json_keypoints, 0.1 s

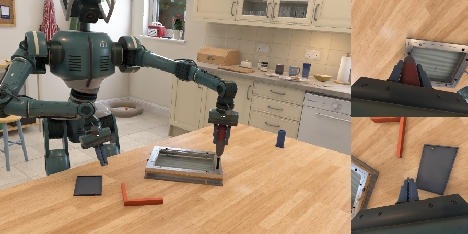R 466 -35 74, 30 23 -93, 11 -97 -21, 2. L 615 388 167, -1 0 -100, -64 -77 1, 35. Base. Camera 1623 -395 614, -84 47 -28, 47 88 7
{"right": {"points": [430.9, -63.3, 185.4, 465.3, -24.8, 76.5, 467.7, -46.1, 72.0]}, "left": {"points": [615.8, 388.4, 286.7, 597.1, 367.2, 166.9, 632.4, 409.5, 166.6]}, "base": [0.0, 0.0, 0.000]}

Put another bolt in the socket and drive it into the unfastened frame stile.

{"right": {"points": [430.9, -64.8, 187.1, 463.3, -22.4, 79.1, 468.8, -41.4, 75.2]}, "left": {"points": [615.5, 388.8, 281.4, 608.1, 380.5, 161.4, 621.3, 396.4, 161.3]}}
